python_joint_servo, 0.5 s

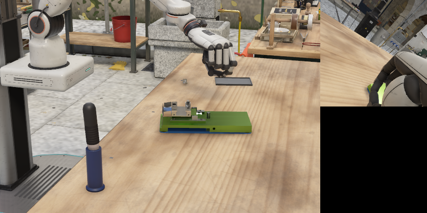R joints 6 31 94 -83 22 81, 817 -136 869, 23 -17 -96, 87 -41 28, 0, tips 24 58 154, 27 74 156, 10 64 89, -14 61 80, -31 60 72. Torso joints 412. Base. Camera 1147 -1914 1415, -28 90 -34, 95 30 0
arm.servo_j([0.100, 0.539, 1.635, -1.440, 0.377, 1.419])
arm.gripper.move(0.000)
arm.move_thumb(0.024, 0.058, 0.154)
arm.move_index(0.027, 0.074, 0.156)
arm.move_middle(0.010, 0.064, 0.089)
arm.move_ring(-0.014, 0.061, 0.080)
arm.move_little(-0.031, 0.060, 0.072)
torso.move(0.412)
base.move(0.000, 0.000, 0.000)

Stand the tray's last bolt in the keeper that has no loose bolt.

arm.servo_j([0.164, 0.623, 1.454, -1.229, 0.698, 1.217])
arm.move_thumb(0.025, 0.063, 0.152)
arm.move_index(0.027, 0.070, 0.154)
arm.move_ring(-0.014, 0.062, 0.079)
